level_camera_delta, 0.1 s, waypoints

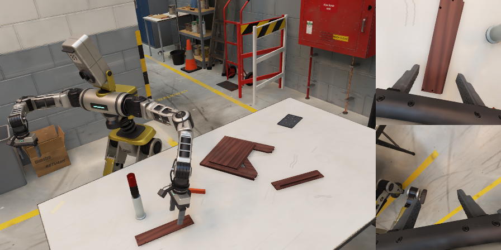R -914 846 1349, 0 100 0, -100 0 -1, 76. L -146 923 926, -24 97 -10, -40 0 92, 76. Base. Camera 982, -5 49 87, 99 11 0

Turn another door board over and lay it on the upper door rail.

R500500500500501500500 L501510499500499500500 B500500500
